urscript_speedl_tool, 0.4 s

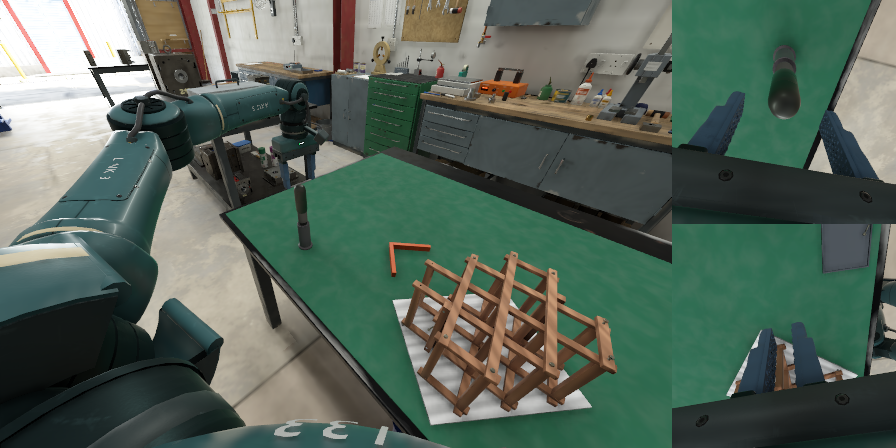R 508 303 21, 0 100 0, -69 0 -72, 16. L -100 321 612, 0 100 1, -75 0 -66, 70. Base. Head 34 38. Camera 571, 0 62 79, 100 0 0

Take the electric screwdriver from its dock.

speedl(in_tool([0.000, 0.000, 0.000, 0.00, 0.00, 0.00]), a=5) # right
rq_move(218) # right
speedl(in_tool([-0.001, 0.002, 0.039, 0.00, 0.00, 0.00]), a=5) # left
rq_move(125) # left
set_base([0.000, 0.000, 0.000])
set_head([0.00, 0.00])
